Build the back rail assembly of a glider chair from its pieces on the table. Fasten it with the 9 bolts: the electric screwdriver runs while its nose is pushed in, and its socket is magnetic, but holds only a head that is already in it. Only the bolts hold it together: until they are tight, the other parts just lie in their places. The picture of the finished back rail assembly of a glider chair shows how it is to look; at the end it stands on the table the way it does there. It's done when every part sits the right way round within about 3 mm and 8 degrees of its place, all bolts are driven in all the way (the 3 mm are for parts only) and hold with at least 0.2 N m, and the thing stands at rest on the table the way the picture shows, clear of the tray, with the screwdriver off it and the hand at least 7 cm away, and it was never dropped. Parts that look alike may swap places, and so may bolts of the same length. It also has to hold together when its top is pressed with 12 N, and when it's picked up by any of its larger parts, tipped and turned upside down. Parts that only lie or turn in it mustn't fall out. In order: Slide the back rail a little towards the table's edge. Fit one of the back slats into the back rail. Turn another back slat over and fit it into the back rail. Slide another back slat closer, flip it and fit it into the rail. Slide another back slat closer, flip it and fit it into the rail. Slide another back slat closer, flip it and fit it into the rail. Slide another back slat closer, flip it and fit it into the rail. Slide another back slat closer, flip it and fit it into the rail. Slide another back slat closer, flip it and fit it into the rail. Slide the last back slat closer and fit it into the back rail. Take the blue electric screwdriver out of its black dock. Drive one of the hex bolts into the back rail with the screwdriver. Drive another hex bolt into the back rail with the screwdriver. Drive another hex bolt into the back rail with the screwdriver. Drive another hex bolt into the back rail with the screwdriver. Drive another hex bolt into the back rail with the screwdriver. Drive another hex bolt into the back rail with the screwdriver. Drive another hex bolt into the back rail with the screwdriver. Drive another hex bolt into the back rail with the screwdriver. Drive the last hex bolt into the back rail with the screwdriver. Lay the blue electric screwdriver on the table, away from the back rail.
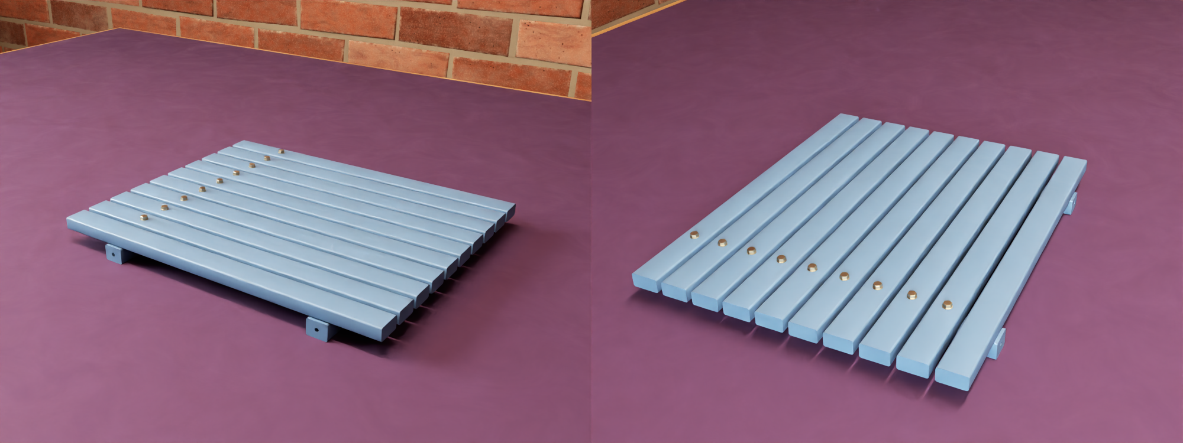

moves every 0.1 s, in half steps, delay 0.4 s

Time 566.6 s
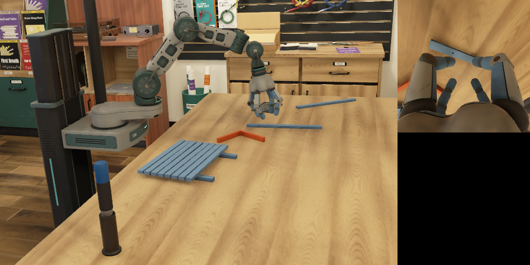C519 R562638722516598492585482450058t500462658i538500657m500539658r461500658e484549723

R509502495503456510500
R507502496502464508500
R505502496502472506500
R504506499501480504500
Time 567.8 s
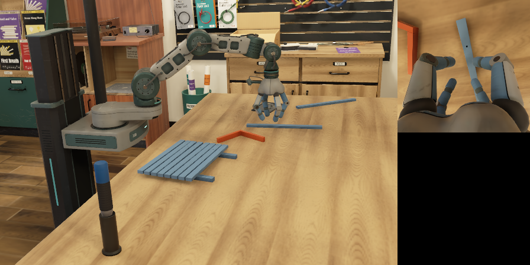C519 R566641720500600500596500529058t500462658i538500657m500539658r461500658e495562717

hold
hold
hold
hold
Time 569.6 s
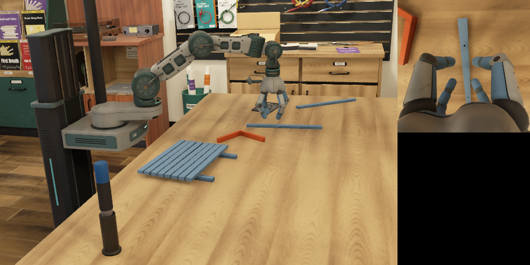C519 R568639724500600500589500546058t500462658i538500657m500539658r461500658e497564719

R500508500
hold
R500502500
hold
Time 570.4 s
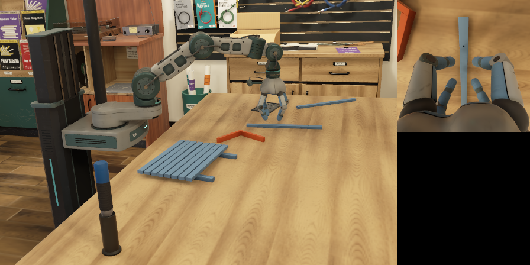C519 R568641725500600500586500551058t500462658i538500657m500539658r461500658e497565720

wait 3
R500510500
R502520499
R502528499
R502530499
R502526499
R500522500
R500516500
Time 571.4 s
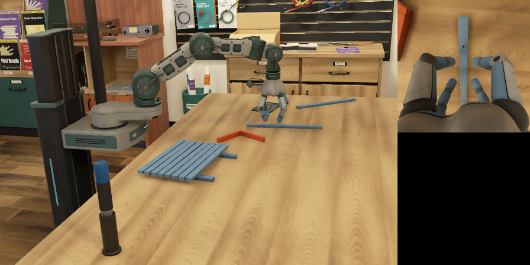C519 R568644725500600500586500551058t500462658i538500657m500539658r461500658e498566720

R499512498
hold
R500504500
hold
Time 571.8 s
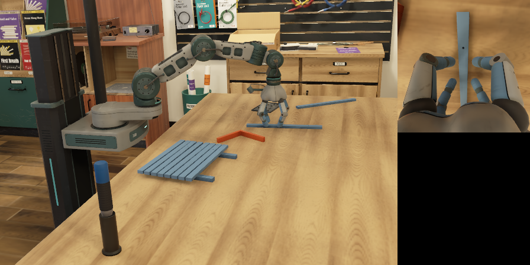C519 R569649725500600500586500551058t500462658i538500657m500539658r461500658e499568720

R500502500
hold
hold
hold
hold
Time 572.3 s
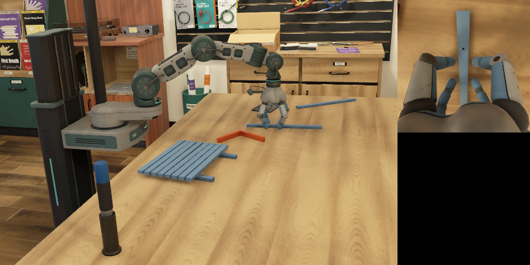C519 R569651724500600500586500551058t500462658i538500657m500539657r461500658e499568719

R500498500r501500500
R500494500
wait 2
Rt500503500i498500500m500498500r503500500
Rt500505500i495500500m500495500r505500500
Rt500505500r505500500
Rt500505500i496500500m500495500r505500500
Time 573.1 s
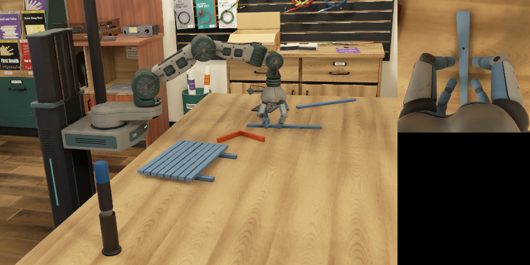C519 R569650724500600500586500551058t500462658i538500657m500539657r462500658e499568719

Rt500505500i496500500m500495500r505500500
Rt500505500i496500500m500495500r505500500
Rt500505500i496500500m500495500r505500500
Rt500505500i496500500m500495500r505500500
Rt500505500i496500500m500495500r505500500
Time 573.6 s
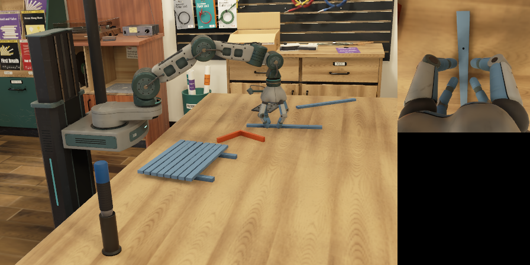C519 R569650725500600500586500551047t500468658i533500657m500533657r468500658e499568720

Rt500505500i496500500m500495500r505500500
Rt500499500i496500500m500495500r505500500
Rt500499500i496500501m500500499r500500499
Ri498500500m500500499r500500499
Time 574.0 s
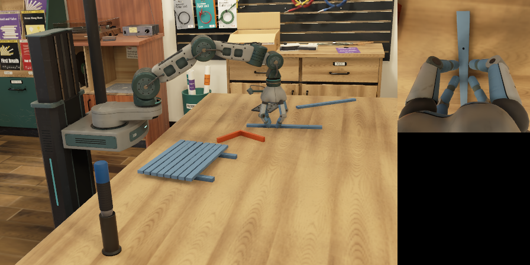C519 R569650724500600500586500551035t500474658i529500657m500528657r473500658e499568720

Rt500507498i495500498m500493497r508500497
Rt500508497i493500496m500490496r511500496
Rm500491497
Rt500505498r508500497
hold
Rt500503499i496500499m500494498r506500498
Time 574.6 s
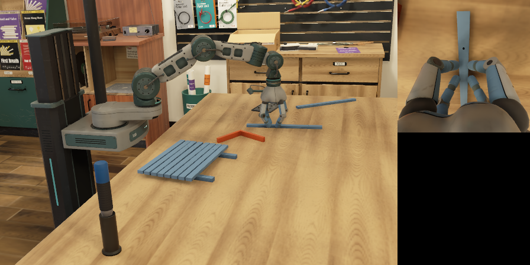C519 R569650725500600500586500551032t500475658i525500658m500526657r475500657e499568720

Rt500504498i495500498m500493497r507500497
Rt500505498i494500497m500491496r509500496
Ri492500497m500490496r510500496
Rt500506497i491500496m500489495r511500495
Rt500507497i490500495m500488494r512500494
Rt500508497i489500495m500487494r513500494
Rt500508496i488500494m500486493r514500493
Rt500509496i487500494m500485493r515500492
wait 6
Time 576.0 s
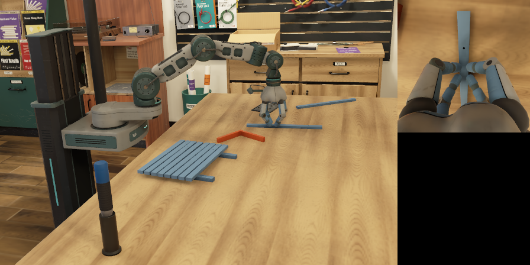C519 R569649724500600500586500551022t500480656i521500655m500521656r480500656e499568719

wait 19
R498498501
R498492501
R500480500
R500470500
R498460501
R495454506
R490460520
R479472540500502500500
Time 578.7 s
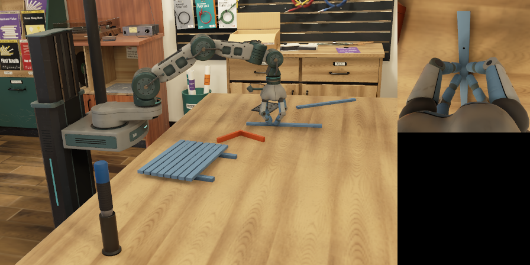C519 R569647725500600500586500551022t500480656i521500655m500521656r480500656e498567720

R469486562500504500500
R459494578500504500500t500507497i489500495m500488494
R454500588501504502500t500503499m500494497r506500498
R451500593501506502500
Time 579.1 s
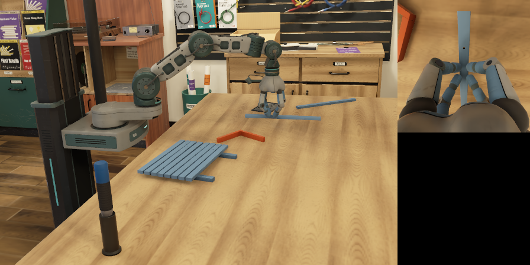C519 R567639727500600500586500551022t500480656i521500656m500521656r480500656e496564720

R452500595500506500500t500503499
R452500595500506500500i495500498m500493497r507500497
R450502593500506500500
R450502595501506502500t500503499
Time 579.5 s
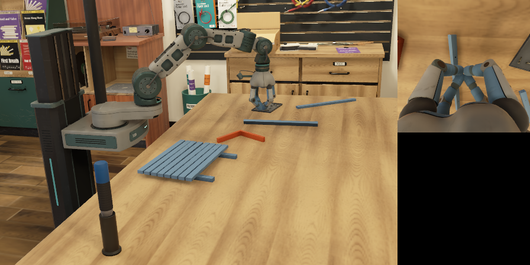C519 R559638744500600500588500548005t500488653i511500651m500511652r490500652e491557728

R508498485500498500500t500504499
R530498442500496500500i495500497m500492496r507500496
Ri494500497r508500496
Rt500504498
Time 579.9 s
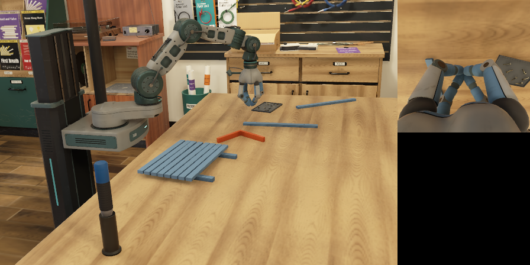C519 R548638764500600500590500544005t500488653i511500652m500511652r490500652e484552738

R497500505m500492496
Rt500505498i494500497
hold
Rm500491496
